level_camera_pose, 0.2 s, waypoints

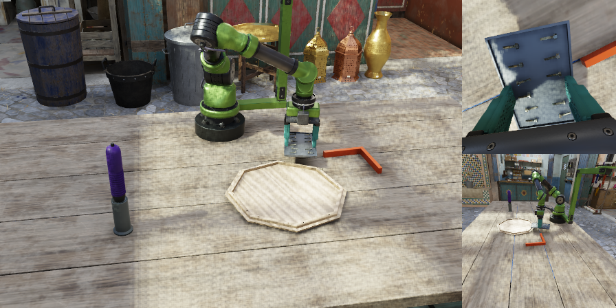R 216 709 1313, 1 100 0, 99 -1 -10, 72. Camera 1527, 0 50 87, 100 -1 0
R554677578501600500599499490072

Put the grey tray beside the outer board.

R536677566500600500599500489083
